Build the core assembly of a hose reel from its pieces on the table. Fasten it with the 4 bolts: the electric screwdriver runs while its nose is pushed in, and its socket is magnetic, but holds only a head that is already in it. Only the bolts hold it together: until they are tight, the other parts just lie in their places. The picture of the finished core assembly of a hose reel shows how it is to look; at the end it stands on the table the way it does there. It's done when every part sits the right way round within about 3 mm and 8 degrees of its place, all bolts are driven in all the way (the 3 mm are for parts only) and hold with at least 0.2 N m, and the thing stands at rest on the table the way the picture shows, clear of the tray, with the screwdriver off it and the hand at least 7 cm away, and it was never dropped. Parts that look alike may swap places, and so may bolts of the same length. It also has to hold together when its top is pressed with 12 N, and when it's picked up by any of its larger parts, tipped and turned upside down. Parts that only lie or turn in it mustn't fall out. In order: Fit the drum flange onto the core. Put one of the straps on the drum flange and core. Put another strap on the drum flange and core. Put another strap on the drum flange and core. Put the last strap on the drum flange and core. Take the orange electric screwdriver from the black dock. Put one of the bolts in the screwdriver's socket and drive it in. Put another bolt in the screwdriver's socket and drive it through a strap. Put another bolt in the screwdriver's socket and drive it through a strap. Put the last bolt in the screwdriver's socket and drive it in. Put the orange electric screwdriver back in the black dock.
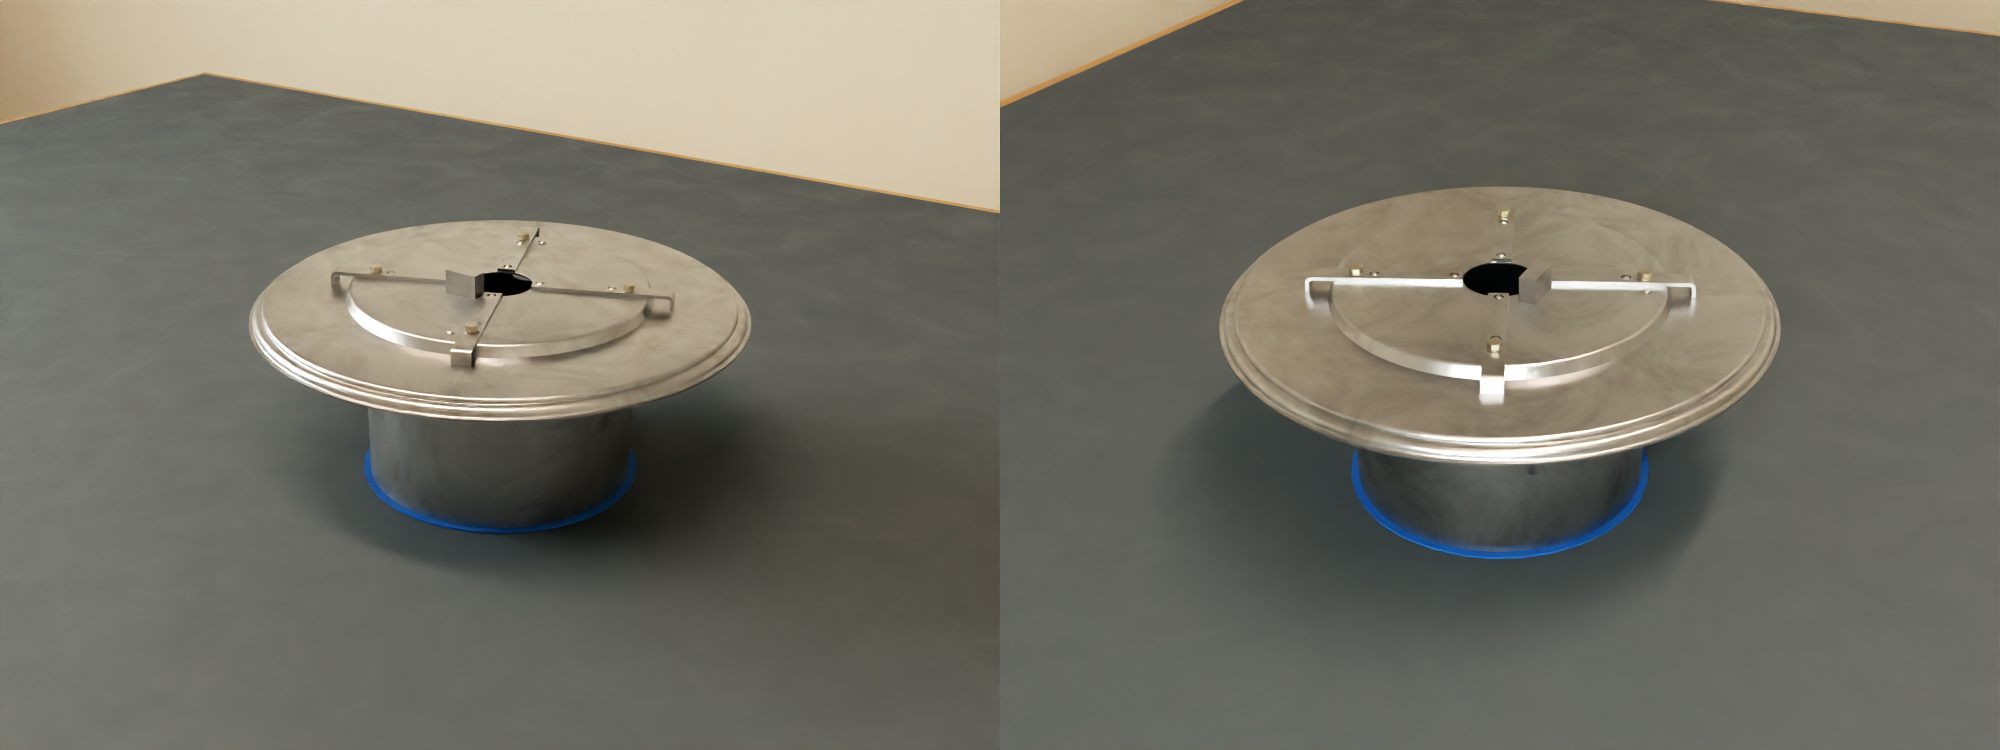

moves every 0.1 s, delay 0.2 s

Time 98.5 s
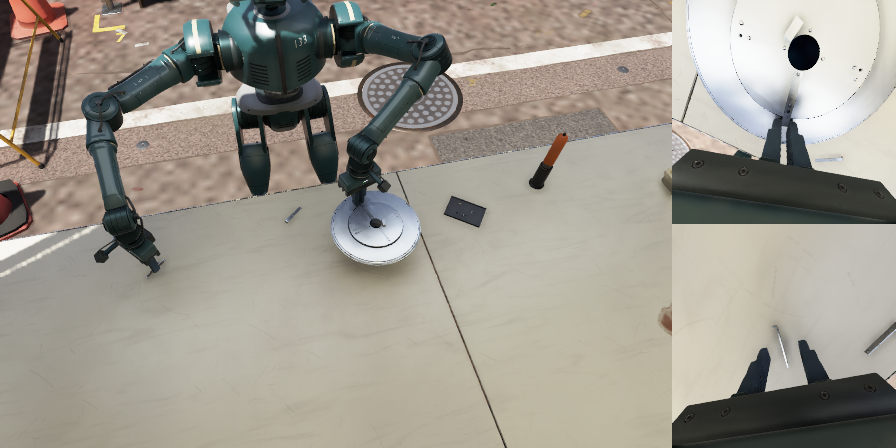C556 R373780406500600500419500558041e353701474 L520761448500600500415500447009e565676500

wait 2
L500499499
L500498499500500500507
L500495500
L500492501
L500490501
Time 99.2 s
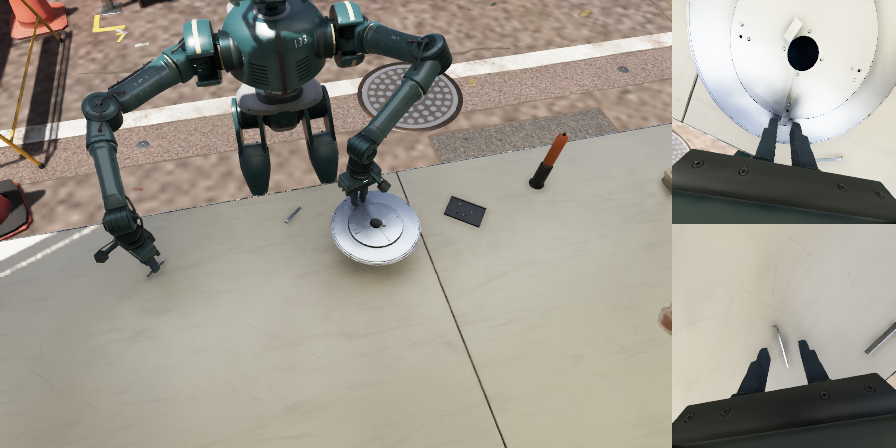C556 R373780406500600500419500558041e353701474 L520761448500600500415500447023e565676500

L500491500
L500492500
L501494500
hold
L500499500
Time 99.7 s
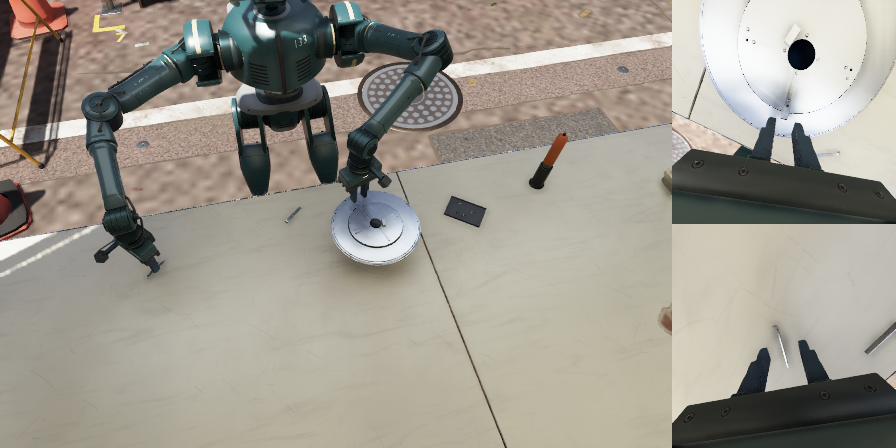C556 R373780406500600500419500558041e353701474 L520756448500600500415500447024e566674501

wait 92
R500500500500500500472
R501501501
R501502502
R503504503
R505505504
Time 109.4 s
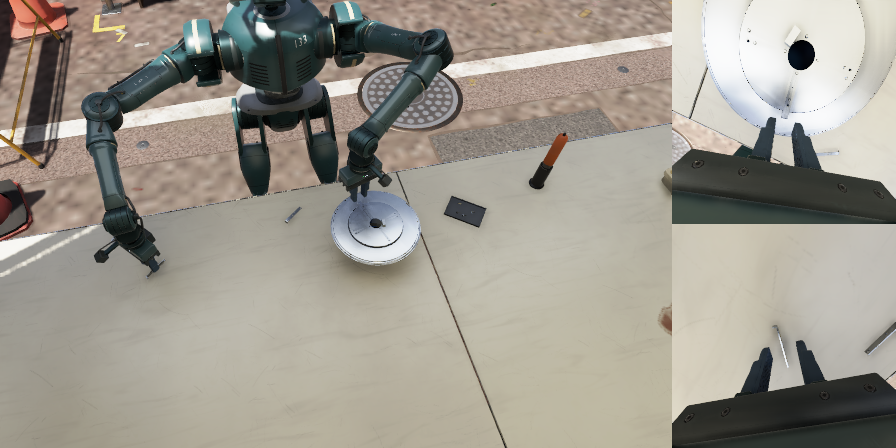C556 R374780406500600500419500558030e353701474 L520756448500600500415500447024e566674502

R506507506
R506509507
R505509507
R504507505
R503505503
